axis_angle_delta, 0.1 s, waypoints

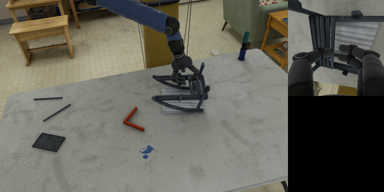R 821 -98 146, 7 26 -96, -25 -93 -26, 13, tips 0 -18 159, 15 17 160, -15 17 160. Base. Camera 1864 -512 1038, -74 11 -66, 21 97 -7

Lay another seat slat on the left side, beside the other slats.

position: -1.1 -4.9 0.0; rotation: -0.02 -0.17 0.99 0.6; gripper: 2.6; thumb: 0.0 -0.7 0.0; index: 0.0 0.6 0.0; middle: 0.0 0.6 0.0
base: 0.0 0.0 0.0
